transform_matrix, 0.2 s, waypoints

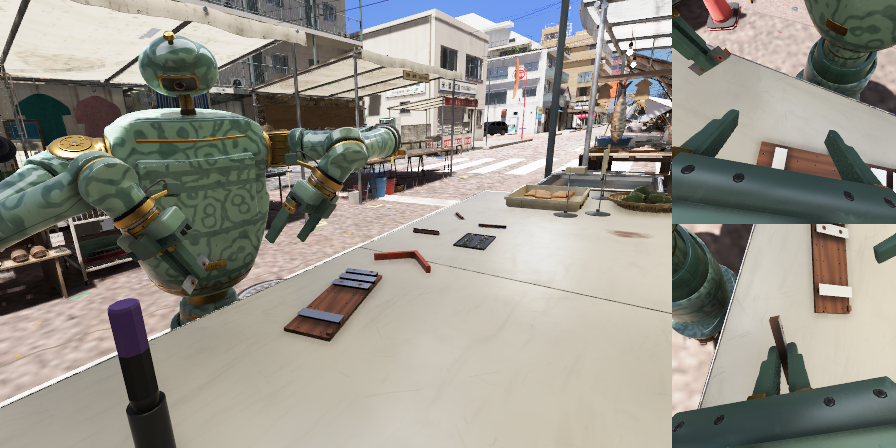R 428 -102 144, 1 50 -87, 70 61 36, 10. L 433 93 175, -37 -48 -79, -49 83 -27, 107. Base. Camera 1066 -204 374, -81 53 -25, 56 83 -5
right matrix: -0.710 0.704 0.006 0.428 0.613 0.614 0.497 -0.102 0.347 0.356 -0.868 0.144; gripper: 0.010
left matrix: -0.788 -0.491 -0.371 0.433 -0.289 0.828 -0.481 0.093 0.543 -0.272 -0.794 0.175; gripper: 0.107
base: 0.000 0.000 0.000

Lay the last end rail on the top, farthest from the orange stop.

right matrix: -0.789 0.614 0.009 0.417 0.508 0.645 0.571 -0.056 0.345 0.456 -0.821 0.157; gripper: 0.000
left matrix: -0.625 -0.663 -0.411 0.432 -0.425 0.731 -0.534 0.079 0.655 -0.159 -0.739 0.182
